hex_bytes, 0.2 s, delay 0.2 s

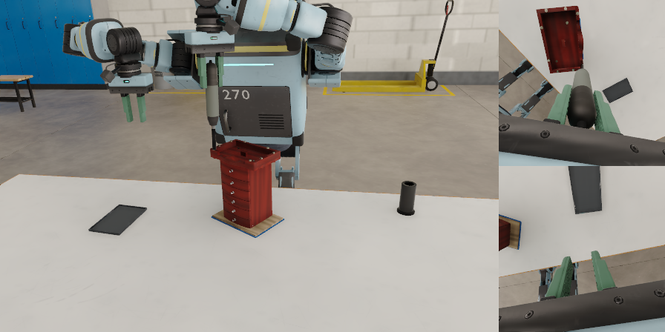R -333 304 1118, 1 100 0, -98 1 19, 29. L -102 193 1014, -3 100 -3, -87 -4 -49, 32. Base. Camera 575, -1 38 92, 100 4 0

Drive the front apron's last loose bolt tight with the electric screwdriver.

800800800800800800BBA800800800800800800CD4800800800
